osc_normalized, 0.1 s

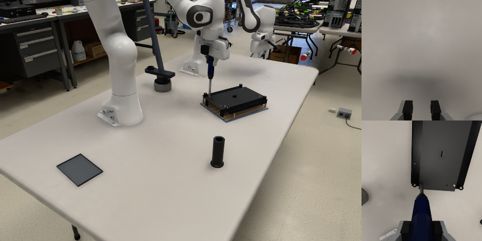R 325 -51 991, 0 0 -100, 92 -40 0, 29. L 401 501 891, 0 1 -100, -34 -94 -1, 24. Camera 842 -1113 1375, -47 72 -51, 84 54 -1

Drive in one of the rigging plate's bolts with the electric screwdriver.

[0.001, 0.001, -0.013, 0.000, 0.000, 0.000, 1.00, 0.000, 0.000, 0.000, 0.000, 0.000, 0.000, 0.39]
